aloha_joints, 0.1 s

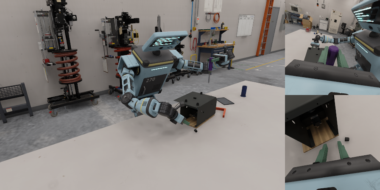R joints 85 28 -40 62 -86 78 -68, 650 -160 54, 9 77 -63, 99 -11 0, 33. L joints 91 58 -32 92 -30 79 -56, 493 251 386, -9 -99 -8, -100 9 0, 27. Torso joints 350. Base. Camera 1352 -924 624, -79 50 -35, 54 84 -4
[1.597, 1.012, -0.557, 1.602, -0.518, 1.377, -0.981, 0.25, 1.479, 0.482, -0.697, 1.088, -1.494, 1.357, -1.189, 0.30, 0.350, 0.000, 0.000, 0.000]

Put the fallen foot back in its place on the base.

[1.599, 1.012, -0.557, 1.603, -0.518, 1.376, -0.978, 0.00, 1.549, 0.423, -0.748, 1.008, -1.600, 1.269, -1.068, 0.27, 0.350, 0.000, 0.000, 0.000]
